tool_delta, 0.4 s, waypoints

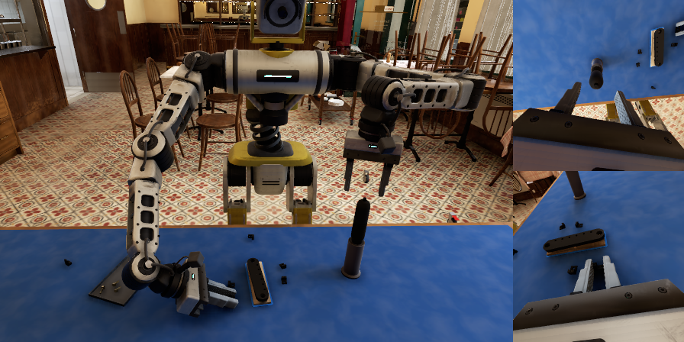R -49 573 521, 83 53 18, 21 0 -98, 18. L 245 343 625, 0 100 0, -95 0 30, 62. Base. Camera 588, 1 44 90, 100 -2 0

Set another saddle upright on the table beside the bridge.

R499500500500500500515 L500500499 B499500500
